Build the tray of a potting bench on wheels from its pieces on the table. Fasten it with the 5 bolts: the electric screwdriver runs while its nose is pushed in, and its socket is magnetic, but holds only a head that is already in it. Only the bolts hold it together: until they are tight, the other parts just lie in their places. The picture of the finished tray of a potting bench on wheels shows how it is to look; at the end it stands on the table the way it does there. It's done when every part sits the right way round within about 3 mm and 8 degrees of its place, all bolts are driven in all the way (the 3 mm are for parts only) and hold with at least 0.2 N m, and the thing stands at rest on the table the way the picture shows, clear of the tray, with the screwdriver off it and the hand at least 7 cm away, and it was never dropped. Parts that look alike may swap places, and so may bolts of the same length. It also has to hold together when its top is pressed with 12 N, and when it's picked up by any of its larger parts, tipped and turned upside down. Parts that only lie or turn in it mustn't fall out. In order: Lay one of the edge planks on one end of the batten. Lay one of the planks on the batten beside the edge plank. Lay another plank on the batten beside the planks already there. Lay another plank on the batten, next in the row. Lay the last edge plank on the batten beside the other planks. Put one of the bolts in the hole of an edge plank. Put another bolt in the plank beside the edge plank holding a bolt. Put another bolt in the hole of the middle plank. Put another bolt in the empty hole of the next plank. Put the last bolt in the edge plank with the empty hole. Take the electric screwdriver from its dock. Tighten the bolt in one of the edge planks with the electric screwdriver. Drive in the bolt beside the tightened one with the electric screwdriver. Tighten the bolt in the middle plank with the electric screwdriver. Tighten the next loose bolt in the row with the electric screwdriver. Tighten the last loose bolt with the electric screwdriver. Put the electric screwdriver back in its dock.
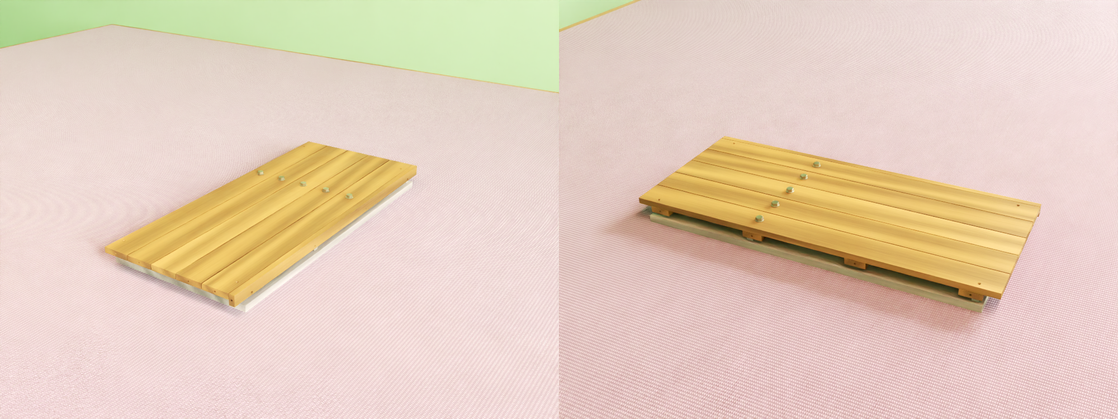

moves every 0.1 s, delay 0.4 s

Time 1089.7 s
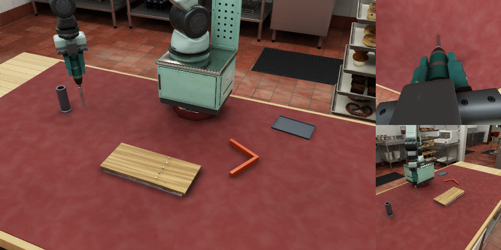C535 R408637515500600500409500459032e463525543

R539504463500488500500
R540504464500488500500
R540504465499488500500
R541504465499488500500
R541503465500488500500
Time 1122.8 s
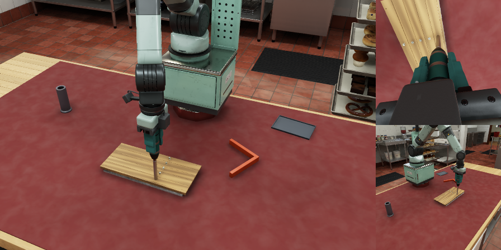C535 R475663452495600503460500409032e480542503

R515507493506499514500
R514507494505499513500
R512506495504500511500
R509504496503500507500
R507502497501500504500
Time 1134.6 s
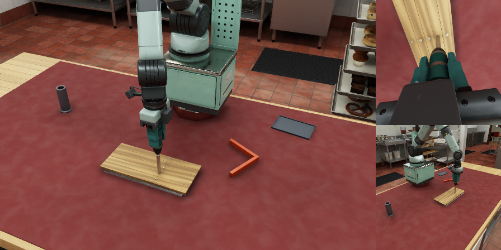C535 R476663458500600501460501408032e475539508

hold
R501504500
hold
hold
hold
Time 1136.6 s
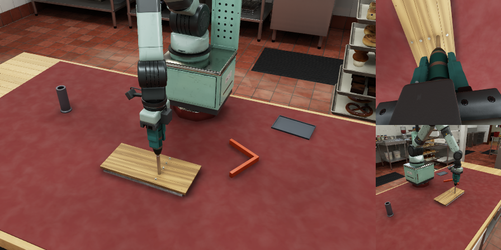C535 R476663458500600501460501408032e475540507

hold
hold
hold
hold
hold
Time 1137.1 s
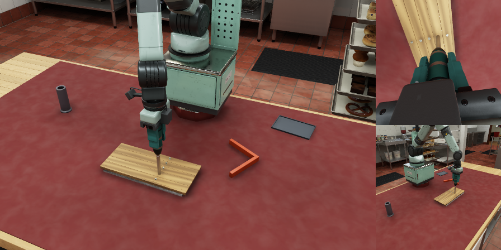C535 R476663458500600501461500408032e475540508

hold
hold
hold
hold
hold
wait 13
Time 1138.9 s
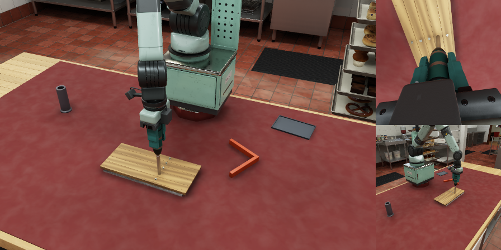C535 R476663458500600501460501408032e475540508

hold
hold
hold
hold
hold
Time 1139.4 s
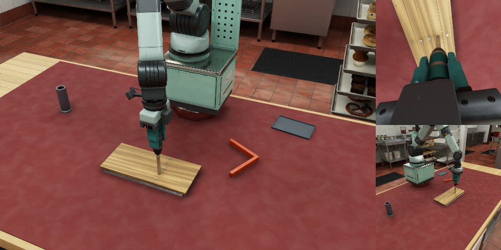C535 R476663458500600501460501408032e475540508

hold
hold
hold
hold
hold
hold
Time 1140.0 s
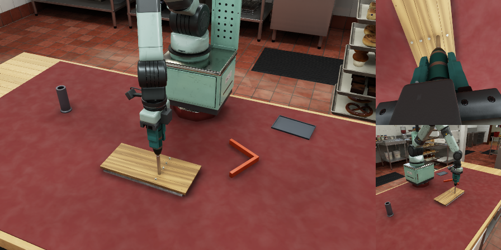C535 R476663458500600501460501408032e475540508

hold
hold
hold
hold
hold
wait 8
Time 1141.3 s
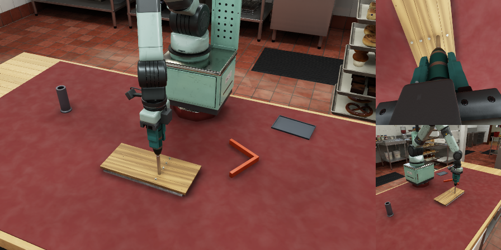C535 R476663458500600501460501408032e475540508

R501503500
R503501499501500502500
R506499498502500505500
R511500496504500509500
R514502494506500512500
R517504492507500514500
R517505492507500514500
R518506492506500515500
R517506493505500514500
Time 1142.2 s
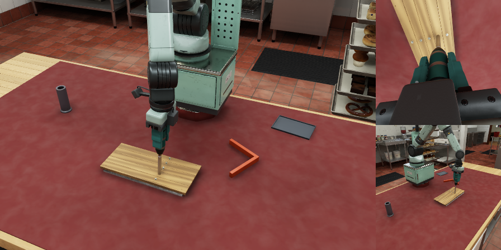C535 R481663456485599507460501408032e486540503

R516506493505500513500
R513505494504500510500
R510503495503500507500
R508501496502500505500
R504500498
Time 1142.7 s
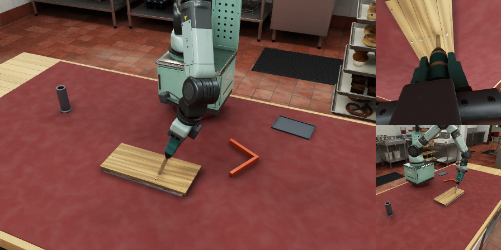C535 R489666453460590518460501408032e505549494

R502498499
R502496499500500499500
R500494500499499498500
R496490502498500495500
R492487504496500492500
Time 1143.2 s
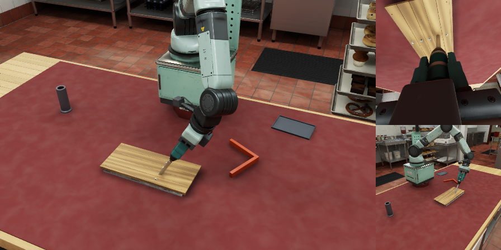C535 R492666451455587520460500408032e510553492

R488485508494500487500
R485485513493500484500
R483485518492500482500
R484487520492500482500
R485489518493500483500
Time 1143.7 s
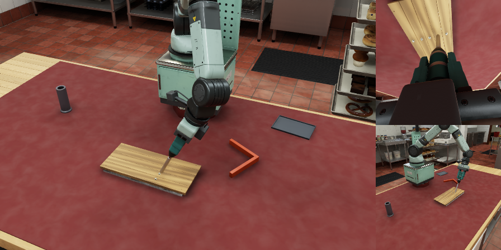C535 R489661453465593515460500408032e503545497

R488491514495500487500
R491493509497500491500
R495496506498499494500
hold
hold
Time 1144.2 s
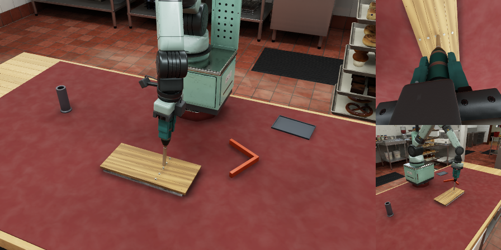C535 R481655462494600503460500408032e483533512

hold
hold
R500499500
hold
hold
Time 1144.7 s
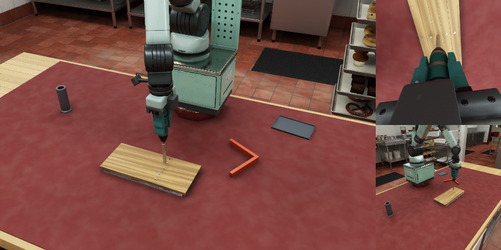C535 R480655463500600501461501408032e479533515

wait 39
R500500500
R499503500
R498506501
R497507502
R497508502
R498507501
R499506500
R499505500
R500504500
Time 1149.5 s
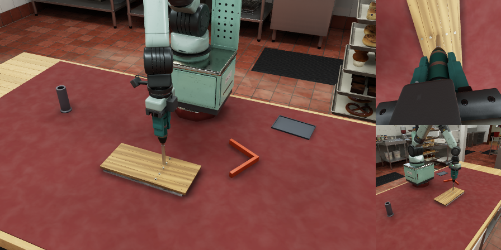C535 R479657464500600501461501408032e478534513

R500502500
R500501500
R499501499
hold
R500501500
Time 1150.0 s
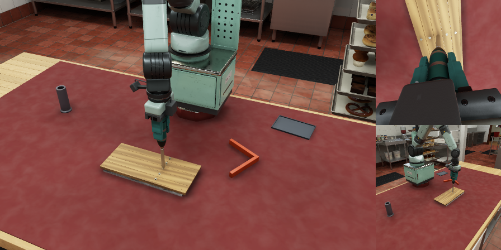C535 R479660464500600501461501408032e478535511

hold
R501501501
hold
hold
R500501501
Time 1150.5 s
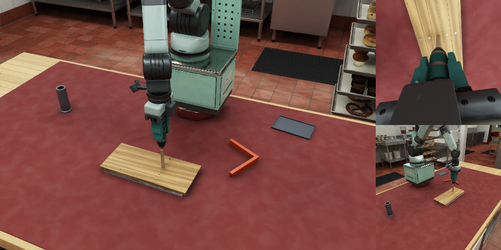C535 R479661464499600501461501408032e478536511

R499501501
R499501500
hold
R501502500
R500504500
